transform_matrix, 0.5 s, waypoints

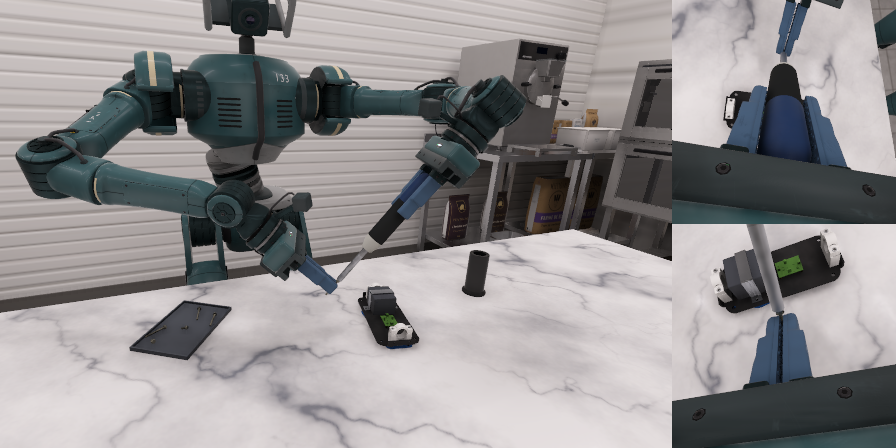R 515 25 77, 26 70 -66, 94 -35 0, 2. L 556 134 216, -22 -58 -79, -95 31 3, 31. Base. Camera 1051 -213 373, -86 40 -31, 41 91 4
right matrix: 0.228 0.937 0.263 0.515 0.618 -0.348 0.705 0.025 0.752 0.002 -0.659 0.077; gripper: 0.002
left matrix: -0.226 -0.950 -0.216 0.556 -0.756 0.311 -0.576 0.134 0.614 0.033 -0.788 0.216; gripper: 0.031
base: 0.000 0.000 0.000

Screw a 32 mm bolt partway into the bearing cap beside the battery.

right matrix: 0.228 0.937 0.263 0.515 0.618 -0.348 0.705 0.025 0.752 0.002 -0.659 0.078; gripper: 0.000
left matrix: -0.226 -0.950 -0.217 0.556 -0.754 0.312 -0.578 0.133 0.617 0.033 -0.787 0.215; gripper: 0.001
